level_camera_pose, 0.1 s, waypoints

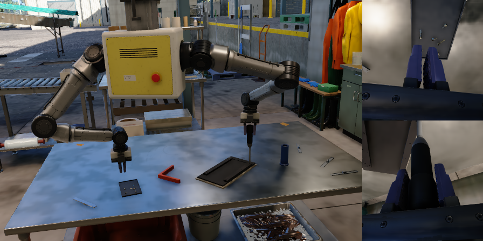R 326 617 1656, -5 97 -26, 98 0 -19, 35. L -319 710 1489, -1 100 5, 99 1 17, 8. Base. Camera 819, -2 31 95, 100 5 0
R582654664495597474598500481035 L420677622499600505599501517008 B500500500

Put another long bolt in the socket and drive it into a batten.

R581654663495597475598500480000 L420678622499600505599500516009
